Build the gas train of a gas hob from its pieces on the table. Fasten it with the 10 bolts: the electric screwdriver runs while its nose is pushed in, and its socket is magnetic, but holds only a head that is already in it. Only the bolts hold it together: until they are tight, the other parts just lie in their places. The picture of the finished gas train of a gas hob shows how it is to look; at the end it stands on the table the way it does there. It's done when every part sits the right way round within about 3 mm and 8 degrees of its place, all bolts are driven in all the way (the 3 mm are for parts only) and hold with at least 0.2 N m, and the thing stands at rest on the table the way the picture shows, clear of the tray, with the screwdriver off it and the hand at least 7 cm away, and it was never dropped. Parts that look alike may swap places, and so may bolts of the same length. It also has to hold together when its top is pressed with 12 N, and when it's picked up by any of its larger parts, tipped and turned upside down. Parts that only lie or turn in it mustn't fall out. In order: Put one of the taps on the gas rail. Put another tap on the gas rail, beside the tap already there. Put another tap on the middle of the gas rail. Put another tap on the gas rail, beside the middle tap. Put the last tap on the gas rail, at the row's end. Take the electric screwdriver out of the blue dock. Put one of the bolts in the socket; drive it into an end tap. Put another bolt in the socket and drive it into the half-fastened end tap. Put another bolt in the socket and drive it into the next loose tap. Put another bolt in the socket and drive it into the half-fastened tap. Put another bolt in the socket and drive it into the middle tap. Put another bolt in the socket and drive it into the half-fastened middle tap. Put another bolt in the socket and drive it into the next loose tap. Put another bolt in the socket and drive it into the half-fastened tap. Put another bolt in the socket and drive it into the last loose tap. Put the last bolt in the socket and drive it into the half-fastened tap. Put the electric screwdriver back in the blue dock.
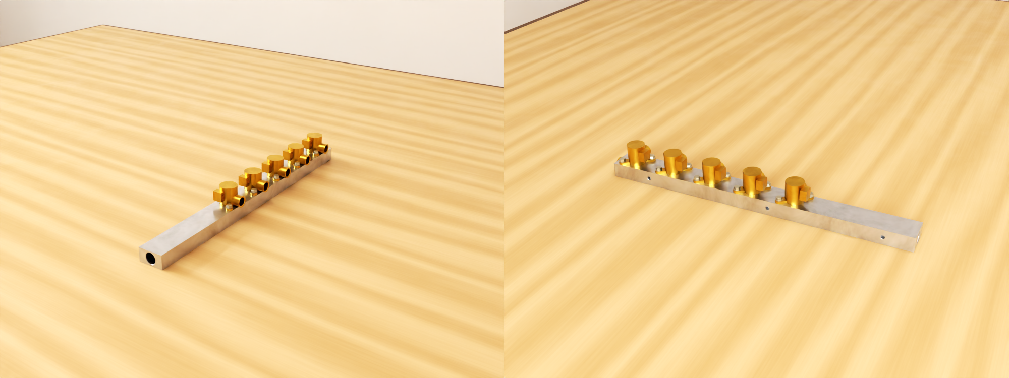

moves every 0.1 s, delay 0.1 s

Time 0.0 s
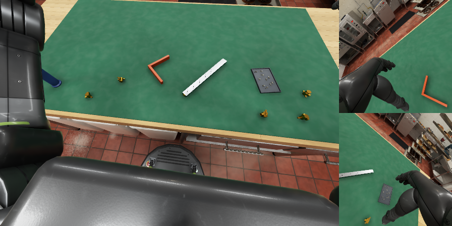C568 R585538312500600499514501599096t515488623i521606624m504606625r487607622l472604602e624546255 L471531365500600501487501401096t515512623i521394624m504394625r487393622l472396602e415535314 E507558

R499499499 L499499499
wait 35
R499498499 L499498499
R499492498e500494498 L499493498
R498484497501500500500e500484494 L499484497501500500500e508494499
R498475496e499475491 L498474496
R499471496e498469490 L498470496e513483495
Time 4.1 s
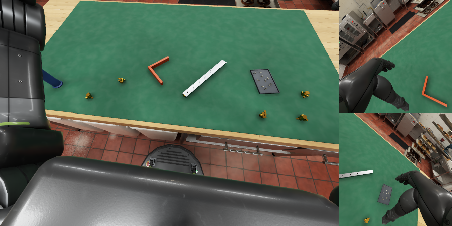C568 R585537312500600499514501599096t515488623i521606624m504606625r487607622l472604602e624545255 L471529365500600501487501401096t515512623i521394624m504394625r487393622l472396602e416534314 E507558

R499468499e498465490 L498467498
R499468500e498465490 L500471500
R499471501e497467492 L499472501e512478494
R499475501e497473494 L499477501
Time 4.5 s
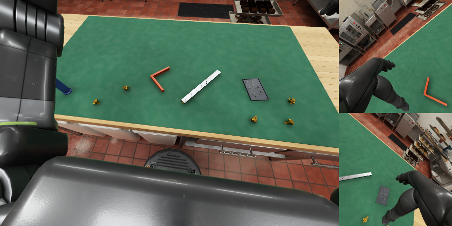C564 R589534320500600500513500599096t515488623i521606624m504606625r487607622l472604602e628541260 L474526371500600501488501401096t515512623i521394624m504394625r487393622l472396602e424534318 E507558

R499483501e498480496 L499484501e513491497
R499491501500500500500 L499492502500500500500
Le510504500
R499500500e499499500
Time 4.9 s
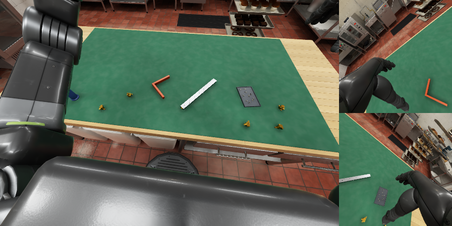C562 R590538323500600499514501599096t515488623i521606624m504606625r487607622l472604602e629544260 L477531376500600501487501401096t515512623i521394624m504394625r487393622l472396602e431541322 E507558

hold
L498500498
hold
hold
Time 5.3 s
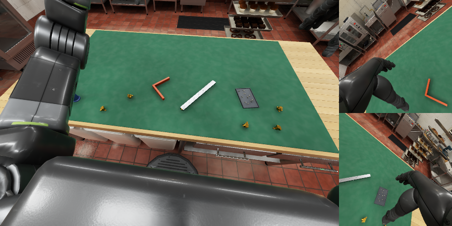C562 R593543328500600499514501599096t515488623i521606624m504606625r487607622l472604602e631548265 L479535381500600501487501401096t515512623i521394624m504394625r487393622l472396602e433546327 E507558

hold
E498497
E490482
E477461
E469447
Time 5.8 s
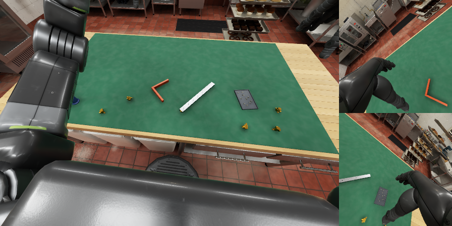C561 R592543329500600499513501599096t515488623i521606624m504606625r487607622l472604602e631548266 L478535381500600501488501401096t515512623i521394624m504394625r487393622l472396602e433546326 E506555

E472453
hold
hold
hold
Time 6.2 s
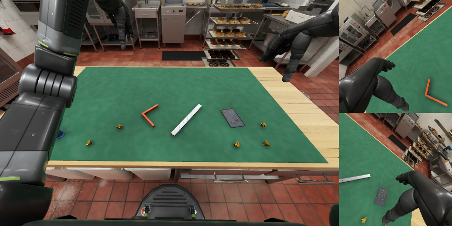C550 R580542333500600499501501600096t515488623i521606624m504606625r487607622l472604602e625547275 L460534371500600501500501400096t515512623i521394624m504394625r487393622l472396602e422545311 E500546

hold
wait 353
R497499499499500501500
R494501500499500503500
R489503500499500506500
